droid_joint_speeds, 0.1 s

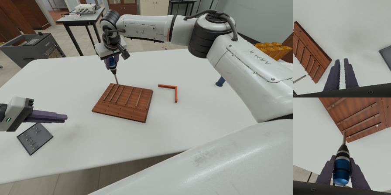R joints 99 10 -97 62 -97 63 -144, 687 -7 178, 49 18 -85, -34 94 0, 37. L joints 45 64 -43 97 100 -76 34, 483 271 74, 14 -54 -83, -17 81 -56, 12. Torso joints 288. Base. Head -20 50. Camera 143 -26 492, 60 -22 -77, -34 -94 0

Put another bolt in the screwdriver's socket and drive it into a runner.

[0.00, 0.00, 0.00, -0.01, 0.00, 0.00, 0.00, 0.79, 0.16, -0.05, -0.07, -0.14, -0.23, -0.28, -0.65, 0.91, 0.000, 0.000, 0.000, 0.00, 0.00, 0.00]
